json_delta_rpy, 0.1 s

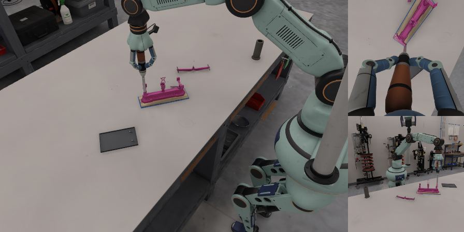R 602 182 228, 2 -1 -100, -86 51 -3, 22, tips 0 -26 145, 14 6 143, -14 7 143. Base. Camera -13 787 836, 42 -55 -73, -80 -60 -1

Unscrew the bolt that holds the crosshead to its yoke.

{"arm": {"grip": 0.05}}
